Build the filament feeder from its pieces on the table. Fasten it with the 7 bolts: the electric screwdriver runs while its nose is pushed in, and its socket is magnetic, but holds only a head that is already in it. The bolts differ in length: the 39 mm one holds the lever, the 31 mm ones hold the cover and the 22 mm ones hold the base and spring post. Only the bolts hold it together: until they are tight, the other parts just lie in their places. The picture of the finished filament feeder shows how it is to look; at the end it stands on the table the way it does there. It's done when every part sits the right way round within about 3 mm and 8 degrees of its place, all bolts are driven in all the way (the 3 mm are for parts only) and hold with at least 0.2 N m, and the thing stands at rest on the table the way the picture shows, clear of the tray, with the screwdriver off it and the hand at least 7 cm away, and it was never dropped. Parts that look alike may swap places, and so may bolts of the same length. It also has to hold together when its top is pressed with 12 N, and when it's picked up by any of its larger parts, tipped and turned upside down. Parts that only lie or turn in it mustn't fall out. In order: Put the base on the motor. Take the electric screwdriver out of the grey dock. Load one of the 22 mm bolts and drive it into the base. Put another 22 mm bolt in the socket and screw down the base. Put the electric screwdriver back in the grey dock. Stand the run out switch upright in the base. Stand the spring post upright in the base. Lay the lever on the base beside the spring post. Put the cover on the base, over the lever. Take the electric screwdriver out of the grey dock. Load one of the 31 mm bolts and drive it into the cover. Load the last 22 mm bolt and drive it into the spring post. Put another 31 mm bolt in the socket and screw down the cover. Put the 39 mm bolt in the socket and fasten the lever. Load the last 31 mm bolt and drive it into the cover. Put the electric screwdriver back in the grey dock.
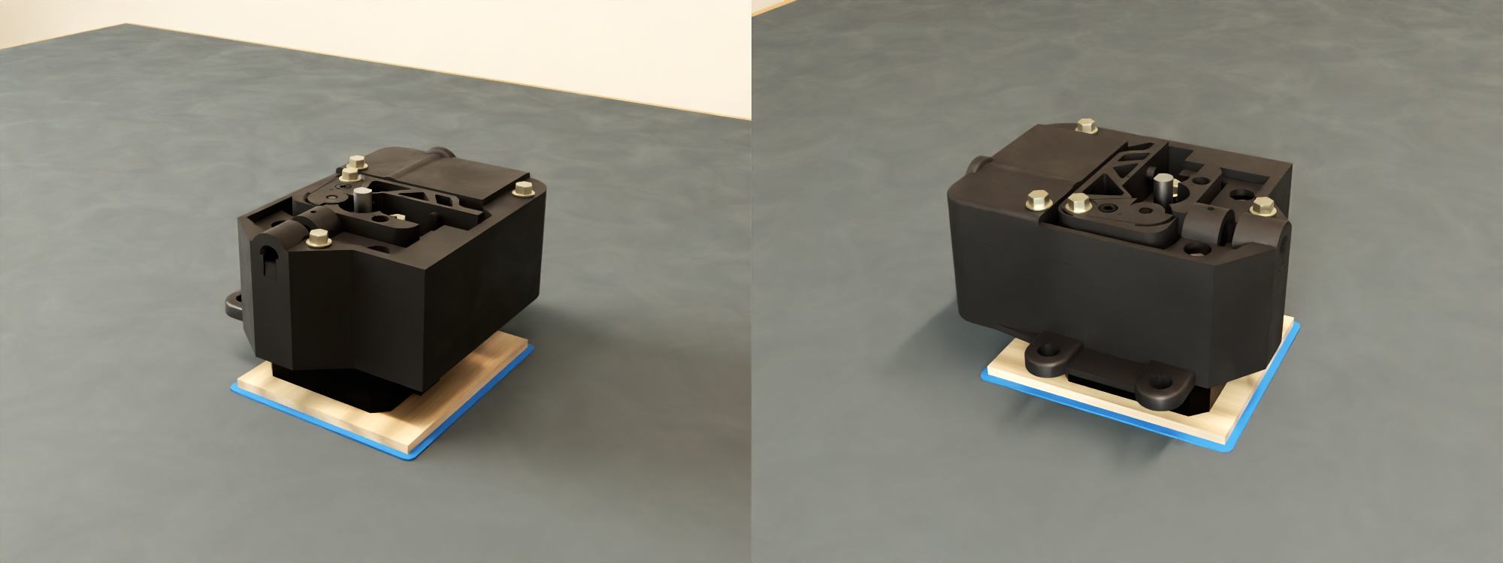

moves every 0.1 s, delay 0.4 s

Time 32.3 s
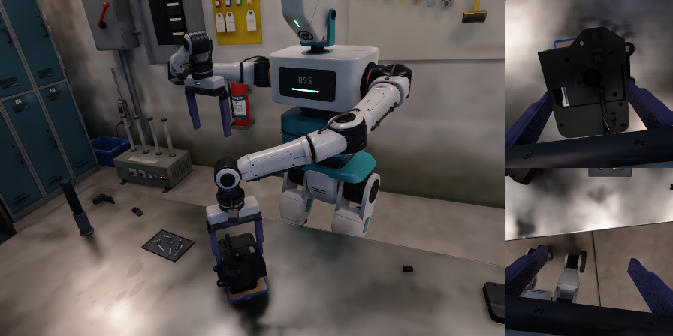C529 R459597486500600500422500563128e428559548 L477662411500600499404500472107e549581424

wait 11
L500500500
L500502500
L500504500
L500504500
L500502500
L499501500
L498500499
L498500499
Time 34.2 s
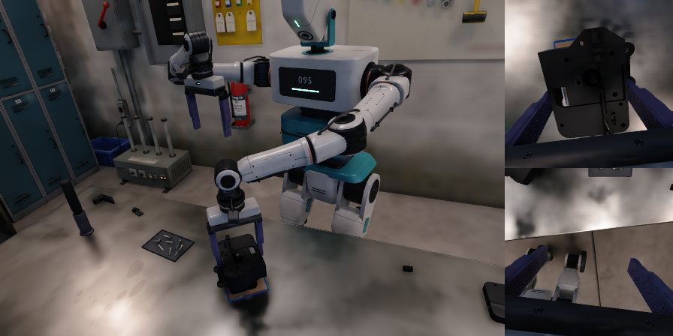C529 R459597486500600500422500563128e428559548 L477663411500600499404500472107e549581424

L499501499
L499502499500501500500
L500502500
L500502500
L500503500
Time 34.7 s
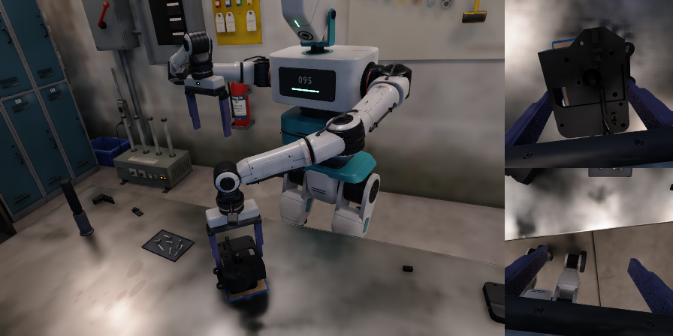C529 R459597486500600500422500563128e428559548 L476664411500600499404500472107e548582425

L501504500
hold
hold
hold
hold
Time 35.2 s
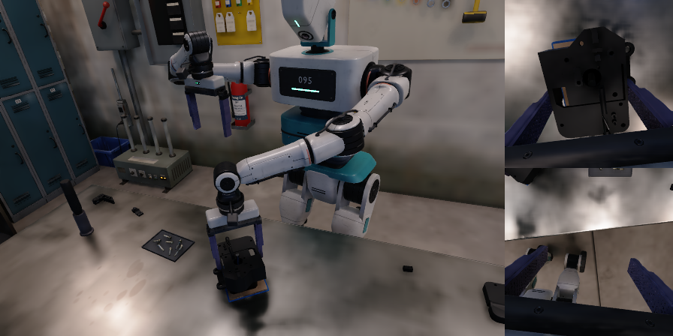C529 R459597486500600500422500563128e428559548 L476664411501600499404500473107e548582425

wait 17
L500503500
L500502500
L500501499
L500500499
L500499499
L501498499
L502498499
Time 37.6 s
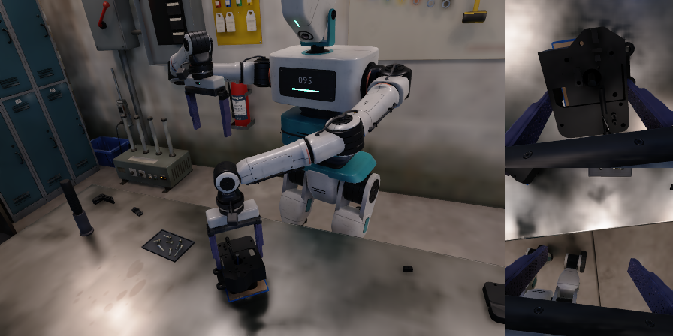C529 R459597486500600500422500563128e428559548 L476664411501600499404500473107e548582425

L502499500
L502499500
hold
hold
hold
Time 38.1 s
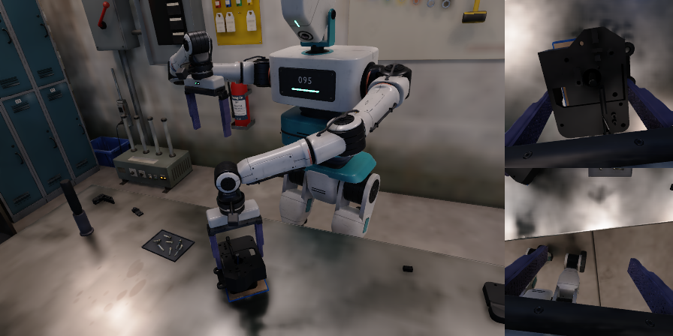C529 R459597486500600500422500563128e428559548 L477664411500600499404500473107e548582425

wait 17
L499500499
L498500499
L497500499
hold
L499501499
L499502500
L499502500
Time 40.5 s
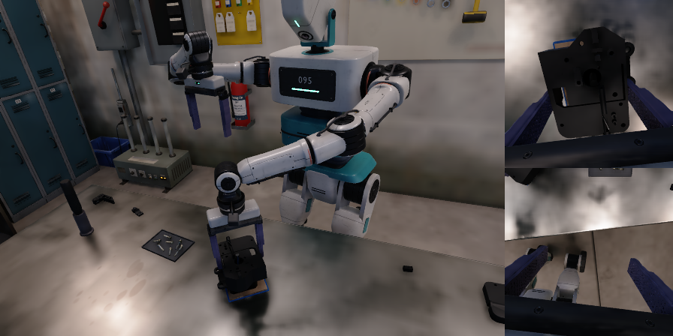C529 R459597486500600500422500563128e428559548 L477664411501600499404500473107e548582425

L500503500
L500504500
L501505500
hold
L500500500500500500500
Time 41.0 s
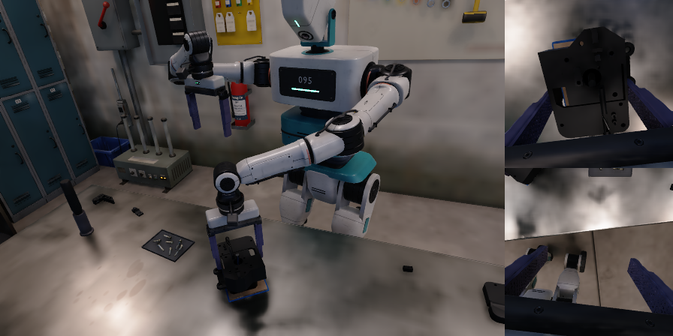C529 R459597486500600500422500563128e428559548 L476664411501600499404500473107e548582425

hold
hold
hold
hold
hold
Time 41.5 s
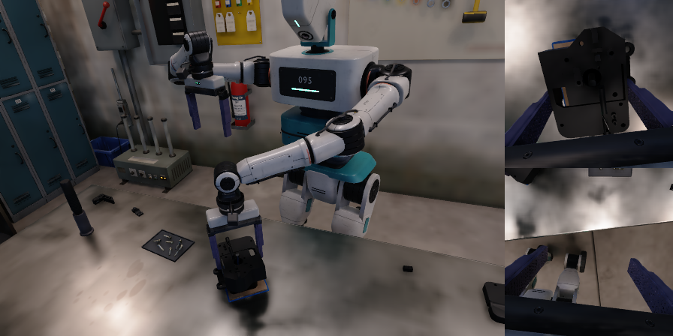C529 R459597486500600500422500563128e428559548 L476664410501600498404500473107e548582425

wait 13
L500500500501500500500
L500499500
L501499500
L502499500
L502499500
L502499500
hold
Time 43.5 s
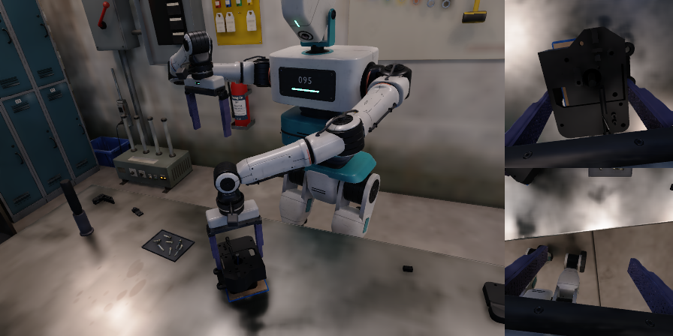C529 R459597486500600500422500563128e428559548 L476664411501600499404500473107e548582425

L501499500
hold
L500499500
hold
hold
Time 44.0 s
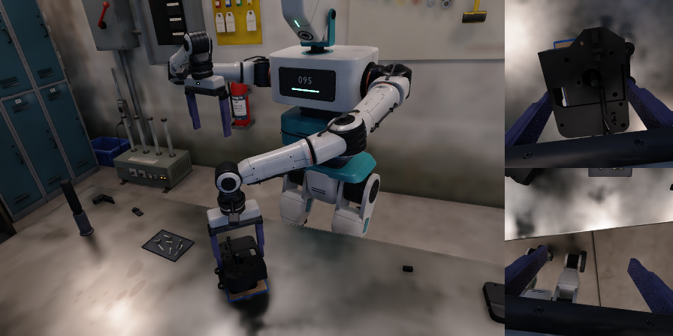C529 R459597486500600500422500563128e428559548 L477664411501600499404500473107e549582424

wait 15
L498499500
L497499500
L497499500
L498500500
L499501500
L500502500
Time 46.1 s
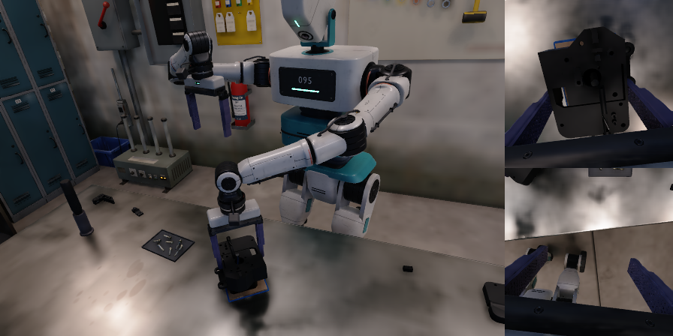C529 R459597486500600500422500563128e428559548 L477664411501600499404500473107e549582424

L500502500
L500502500
L500502500
L501502501
hold
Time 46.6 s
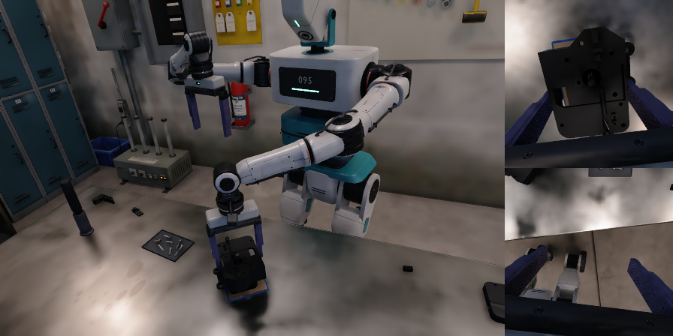C529 R459597486500600500422500563128e428559548 L476664411501600499404500473107e548582425

hold
L500502500
hold
hold
hold
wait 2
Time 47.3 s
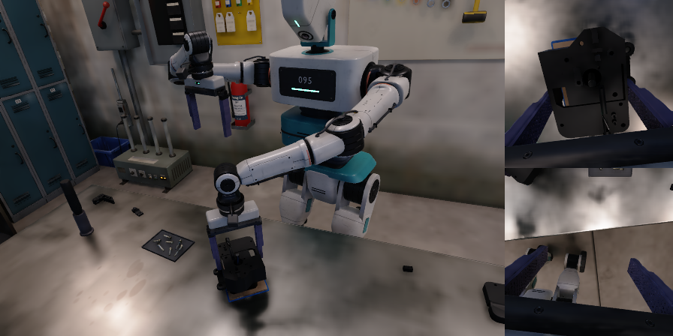C529 R459597486500600500422500563128e428559548 L476665411501600499404500473107e548583425

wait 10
L500502500500500500514
L500502500500500500508
hold
hold
hold
hold
hold
hold
hold
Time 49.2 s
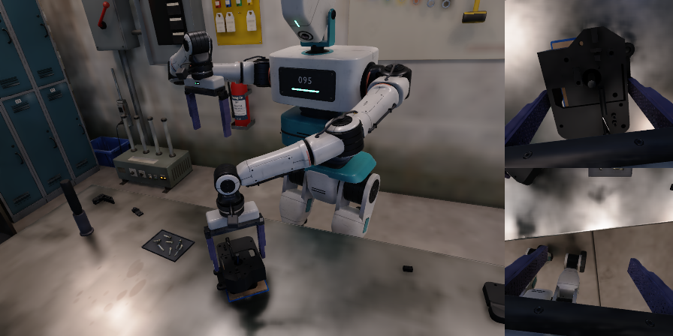C529 R459597486500600500422500563128e428559548 L476665411501600499404500473115e548583425

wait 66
L500497500
L500493500
L500489500
L500486500
L500481499
L500476499
L500475500
L500476501
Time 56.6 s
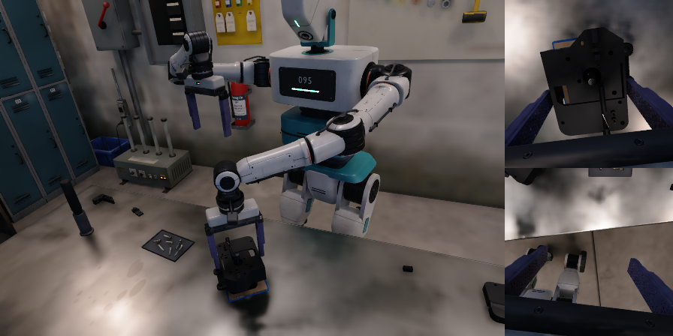C529 R459597486500600500422500563128e428559548 L476662411501600499404500473115e548581425

L500482501
L500489500
L499495500
L499498500
hold
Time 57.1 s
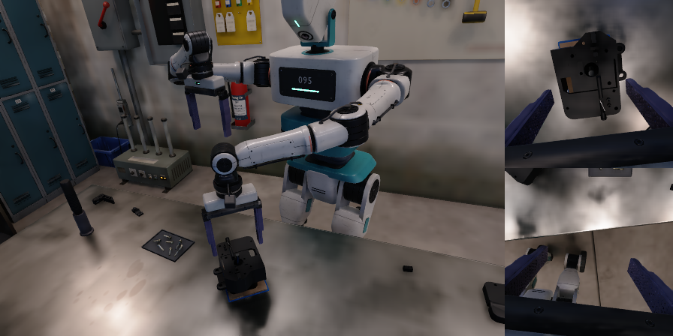C529 R459597486500600500422500563128e428559548 L476650411500600499404500473115e549575423

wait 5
B500500499
R499500501 L499500501500501500500 B500500494
R498500505500501500500 L495500504 B500500487
R497500510500503500500 L490500508500502500500 B500500478
R495500512500504500500 L487500511500504500500 B500500469
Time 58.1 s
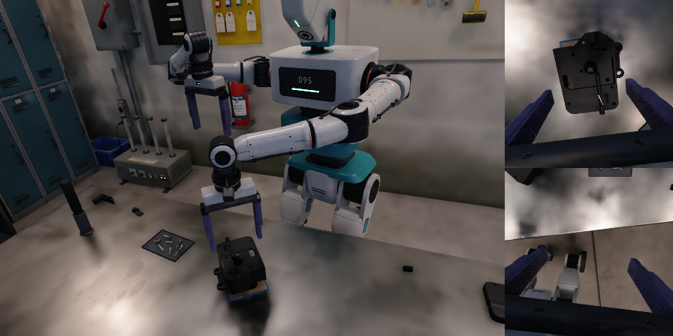C529 R459597486500600500422500563128e428559548 L476647411500600499404500473115e549573423

R495500513500504500500 L486500513500504500500 B500500461
R496500514500503500500 L487500513500503500500 B500500454
R497500513500503500500 L488500512500503500500 B500500448
R498500512500503500500 L489499512499503500500 B500500442
R499500511500503500500 L491500512499503500500 B500500436
